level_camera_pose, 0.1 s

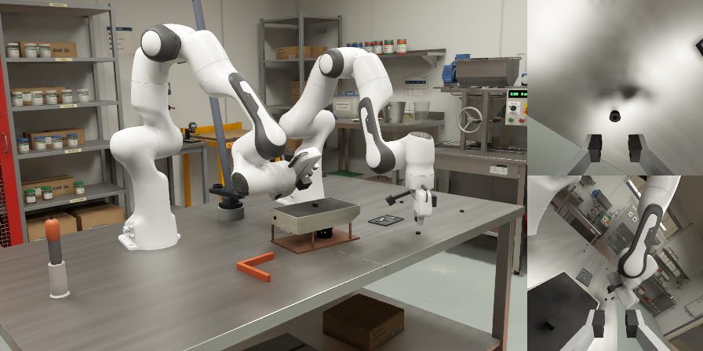R 138 293 1569, 76 0 65, 46 -71 -53, 22. L 498 486 1657, 0 100 0, 7 0 100, 28. Camera 1297, -1 19 98, 100 3 0
R535573642576500565546429447022 L624622664500600500507500600028

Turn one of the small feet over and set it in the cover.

L624623664
